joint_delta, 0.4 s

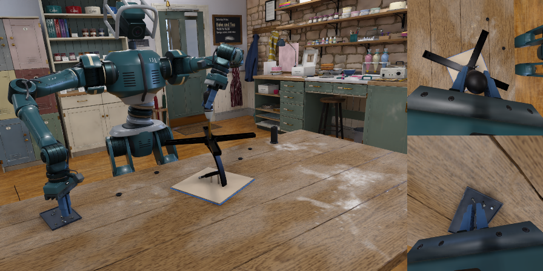R joints 81 58 -121 77 -86 51 -34, 453 -428 31, 0 0 -100, 80 -60 0, 7. L joints 97 38 -90 83 -64 81 121, 511 117 332, -10 -42 -90, -97 23 0, 34. Torso joints 447. Base. Camera 1445 -425 515, -84 47 -27, 50 86 -6

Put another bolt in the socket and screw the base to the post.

R497498500499499497506501 L501500500500500501500466 B500500500
